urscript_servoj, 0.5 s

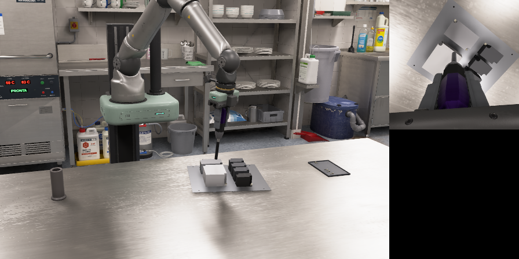R joints -27 38 0 95 0 53 0, 510 245 211, -9 -5 -99, -48 88 0, 31. Torso joints 582. Base. Camera 1755 -285 595, -90 31 -29, 32 95 2
servoj([-0.4776, 0.6573, 0.0036, 1.6587, -0.0042, 0.9291, -0.0074])
rq_move(184)
set_torso([0.582])
set_base([0.000, 0.000, 0.0000])

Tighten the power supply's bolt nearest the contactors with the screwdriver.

servoj([-0.5291, 0.7164, 0.0277, 1.5573, -0.0128, 0.9809, 0.0104])
rq_move(207)
